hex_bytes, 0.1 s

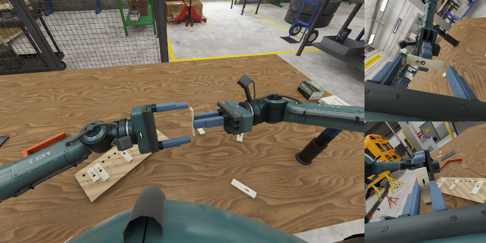R 37 293 282, -98 3 -18, -16 35 92, 19. L 5 294 276, 98 -3 19, 9 94 -34, 86. Base. Camera 484, 0 72 69, 100 0 0

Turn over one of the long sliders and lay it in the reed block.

800800800800800800DE680380582580080080037D800800800
